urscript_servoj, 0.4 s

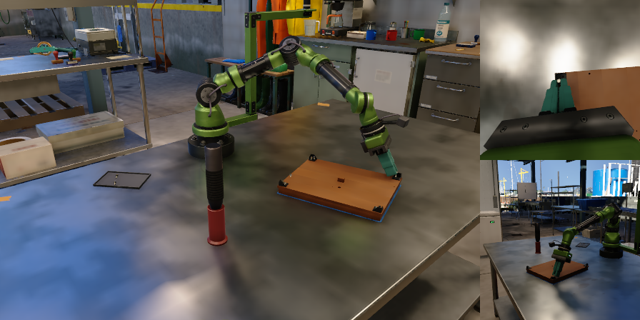R joints -54 61 -53 79 59 48 125, 568 246 46, 45 19 -88, 40 -92 0, 6. Camera 1079 -730 534, -71 57 -40, 63 78 -2
servoj([-0.9424, 1.0663, -0.9276, 1.3772, 1.0313, 0.8440, 2.1814])
rq_move(239)

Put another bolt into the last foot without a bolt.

servoj([-0.9408, 1.0690, -0.9242, 1.3774, 1.0362, 0.8400, 2.1792])
rq_move(255)
